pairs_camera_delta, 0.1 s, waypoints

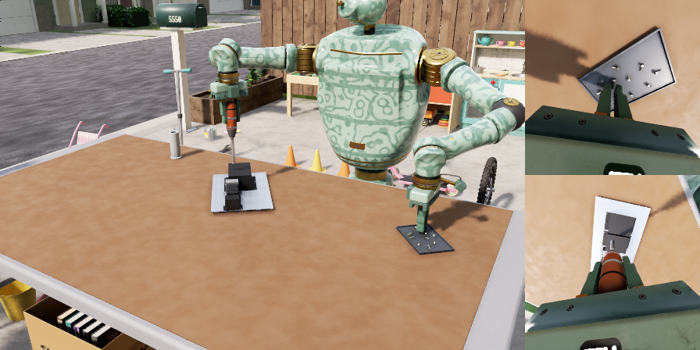R -103 -183 1587, 3 93 36, 89 -20 42, 35. L 437 140 1333, 3 93 37, -58 32 -75, 7. Base. Camera 662, -3 -93 -37

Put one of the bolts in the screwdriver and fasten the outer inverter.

R: position x=+0 y=-1 z=+0 rotation rx=+0.3 ry=+0.6 rz=+0.2 grip=-35 | L: position x=+1 y=+10 z=+4 rotation rx=+0.0 ry=-0.2 rz=-0.1 grip=+1 | base forward=+0 left=+0 turn_left=+0.0
